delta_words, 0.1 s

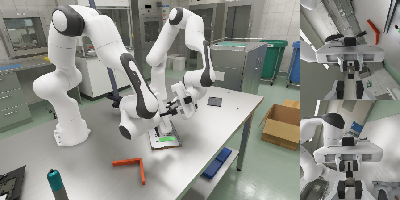R 71 415 807, 69 2 72, 29 91 -30, 16. L 110 410 840, -69 -1 -73, 31 90 -30, 19. Camera 585, -2 41 91, 100 5 0

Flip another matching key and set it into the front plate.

R left 9 down 14 near 7 tipnear 9 ccw 1 tipleft 4 close 15 L right 35 down 5 away 27 tipaway 3 tipright 2 close 5
